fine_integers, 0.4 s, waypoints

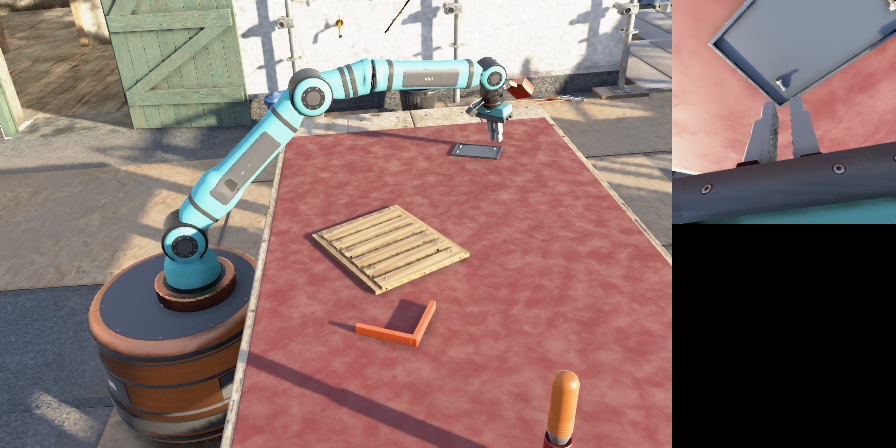R 1071 211 46, 16 12 -98, -66 75 -2, 13. Base. Camera 611 -1668 832, -4 87 -49, 100 0 -8
107102,21116,4588,-10339,27540,862,1338,0,0,0

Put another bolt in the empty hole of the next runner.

106597,20672,4164,-11603,24834,2313,1639,0,12,2
